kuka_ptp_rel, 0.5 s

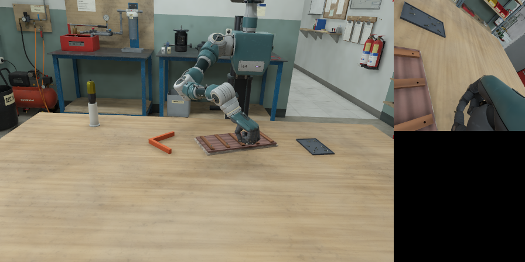R joints 54 28 -46 74 74 -68 -38, 642 -69 38, 5 3 -100, 43 90 5, 0, tips 17 39 106, 19 52 108, 6 43 70, -10 41 62, -21 39 56. Torso joints 608. Base. Camera 1688 -298 527, -92 3 -38, 1 100 4

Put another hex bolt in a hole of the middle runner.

PTP_REL {A1 -6.50, A2 8.85, A3 -3.30, A4 24.60, A5 -23.42, A6 10.39, A7 4.06}
SET_ring({ring_x 0.1, ring_y -0.2, ring_z 1.0})
